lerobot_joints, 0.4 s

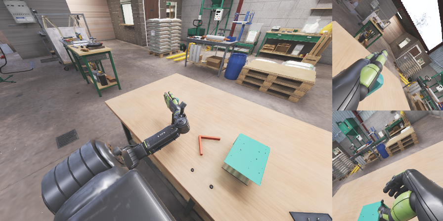R joints 116 70 -133 104 24 11 144, 540 -223 1043, 16 93 -34, 99 -17 0, 30, tips 15 25 124, 22 70 126, 4 70 125, -12 70 122, -27 71 109. L joints 14 27 -12 102 -52 -71 160, 562 440 976, 96 27 0, 27 -96 -1, 30, tips 55 -104 74, 27 -144 97, 4 -154 102, -17 -145 97, -40 -123 85. Torso joints 397. Base. Head 47 40. Camera 81 61 1376, 53 56 -64, 73 -69 0
{"right_j1.pos": 116.2, "right_j2.pos": 69.8, "right_j3.pos": -133.4, "right_j4.pos": 104.4, "right_j5.pos": 24.1, "right_j6.pos": 11.2, "right_j7.pos": 144.2, "right_grip.pos": 31, "right_thumb_x.pos": 14.7, "right_thumb_y.pos": 24.8, "right_thumb_z.pos": 124.4, "right_index_x.pos": 21.5, "right_index_y.pos": 69.6, "right_index_z.pos": 125.6, "right_middle_x.pos": 3.9, "right_middle_y.pos": 69.7, "right_middle_z.pos": 125.0, "right_ring_x.pos": -12.4, "right_ring_y.pos": 69.7, "right_ring_z.pos": 121.6, "right_little_x.pos": -27.1, "right_little_y.pos": 71.3, "right_little_z.pos": 109.1, "left_j1.pos": 14.0, "left_j2.pos": 27.3, "left_j3.pos": -12.1, "left_j4.pos": 101.9, "left_j5.pos": -52.4, "left_j6.pos": -70.6, "left_j7.pos": 160.2, "left_grip.pos": 31, "left_thumb_x.pos": 55.5, "left_thumb_y.pos": -103.8, "left_thumb_z.pos": 74.2, "left_index_x.pos": 27.0, "left_index_y.pos": -143.5, "left_index_z.pos": 96.8, "left_middle_x.pos": 4.4, "left_middle_y.pos": -153.6, "left_middle_z.pos": 101.9, "left_ring_x.pos": -17.2, "left_ring_y.pos": -144.8, "left_ring_z.pos": 97.4, "left_little_x.pos": -39.8, "left_little_y.pos": -122.7, "left_little_z.pos": 84.9, "t1.pos": 396.9, "forward.pos": 0.0, "left.pos": 0.0, "turn_left.pos": 0.0, "pan.pos": 46.6, "tilt.pos": 39.7}

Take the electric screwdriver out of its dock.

{"right_j1.pos": 116.2, "right_j2.pos": 69.9, "right_j3.pos": -133.4, "right_j4.pos": 104.4, "right_j5.pos": 24.1, "right_j6.pos": 11.2, "right_j7.pos": 144.2, "right_grip.pos": 31, "right_thumb_x.pos": 14.8, "right_thumb_y.pos": 24.6, "right_thumb_z.pos": 124.4, "right_index_x.pos": 21.5, "right_index_y.pos": 69.7, "right_index_z.pos": 125.5, "right_middle_x.pos": 3.9, "right_middle_y.pos": 69.8, "right_middle_z.pos": 124.9, "right_ring_x.pos": -12.4, "right_ring_y.pos": 69.7, "right_ring_z.pos": 121.6, "right_little_x.pos": -27.1, "right_little_y.pos": 71.5, "right_little_z.pos": 109.1, "left_j1.pos": 15.6, "left_j2.pos": 26.7, "left_j3.pos": -12.6, "left_j4.pos": 100.2, "left_j5.pos": -52.7, "left_j6.pos": -70.2, "left_j7.pos": 160.3, "left_grip.pos": 31, "left_thumb_x.pos": 55.6, "left_thumb_y.pos": -103.8, "left_thumb_z.pos": 74.1, "left_index_x.pos": 27.0, "left_index_y.pos": -143.6, "left_index_z.pos": 96.7, "left_middle_x.pos": 4.4, "left_middle_y.pos": -153.6, "left_middle_z.pos": 101.9, "left_ring_x.pos": -17.2, "left_ring_y.pos": -144.9, "left_ring_z.pos": 97.3, "left_little_x.pos": -39.7, "left_little_y.pos": -122.7, "left_little_z.pos": 84.9, "t1.pos": 396.9, "forward.pos": -0.1, "left.pos": 0.0, "turn_left.pos": 0.0, "pan.pos": 46.5, "tilt.pos": 39.8}
